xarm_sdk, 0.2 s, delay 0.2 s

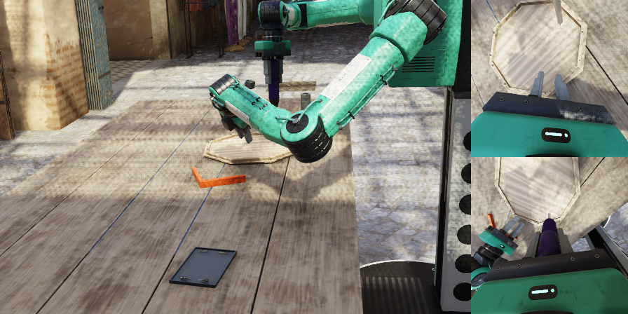R 460 -81 236, -1 15 -99, -71 -70 -9, 33. L 541 39 85, -16 -56 -82, -74 62 -28, 24. Base. Camera 268 1773 589, 17 -94 -31, -99 -16 -5
right.set_servo_cartesian([460.1, -81.2, 235.9, -174.6, 6.5, -45.0])
right.set_gripper_position(258)
left.set_servo_cartesian([540.6, 39.5, 85.0, -161.0, -30.4, -139.9])
left.set_gripper_position(185)
base.move(0.0, 0.0, 0.0)

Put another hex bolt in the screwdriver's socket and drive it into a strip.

right.set_servo_cartesian([410.1, -115.6, 215.4, -171.8, 10.7, -44.7])
right.set_gripper_position(181)
left.set_servo_cartesian([529.8, 45.2, 76.9, -169.1, -9.9, -154.5])
base.move(0.0, 0.1, 0.0)
